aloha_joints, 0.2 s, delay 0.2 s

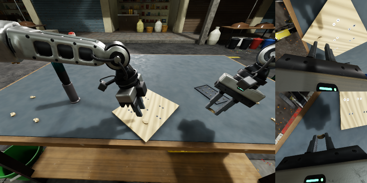R joints 112 69 -108 106 -64 78 -110, 410 -264 73, -1 36 -93, 58 77 28, 25. L joints 112 27 -106 108 -69 62 -30, 391 7 73, 0 -30 -95, 97 -24 8, 26. Torso joints 232. Base. Camera 127 4 359, 80 4 -61, 5 -100 0
[1.954, 0.477, -1.857, 1.890, -1.199, 1.073, -0.516, 0.24, 1.949, 1.199, -1.887, 1.855, -1.124, 1.365, -1.927, 0.23, 0.232, 0.000, 0.000, 0.000]

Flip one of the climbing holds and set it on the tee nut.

[1.883, 0.756, -1.840, 1.984, -1.084, 0.848, -0.282, 0.24, 1.847, 1.213, -1.865, 1.848, -0.722, 1.099, -1.762, 0.00, 0.231, 0.000, 0.000, 0.000]
